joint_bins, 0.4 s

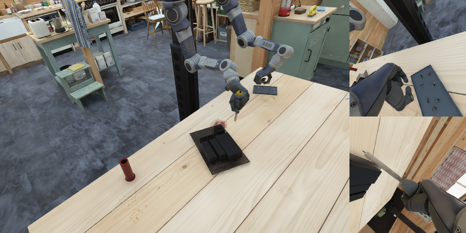R joints -25 19 33 85 -52 -42 -46, 587 -371 985, 23 -93 -28, 93 29 -22, 0, tips 36 65 101, 20 35 71, 5 34 71, -9 30 66, -21 29 64. L joints 13 33 -29 56 42 -105 -132, 449 135 820, 13 -1 -99, 80 59 10, 3, tips 17 -34 106, 18 -60 108, 7 -43 74, -10 -40 66, -21 -39 60. Torso joints 677. Base. Camera 1006 -995 1562, -63 46 -62, 66 74 -12

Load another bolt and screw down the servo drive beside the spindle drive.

140 139 140 102 60 134 175 0 128 128 128 128 128 128 128 128 128 128 128 128 128 128 128 125 142 125 98 131 117 112 8 128 128 128 128 128 128 128 128 128 128 128 128 128 128 128 128 128 128 128
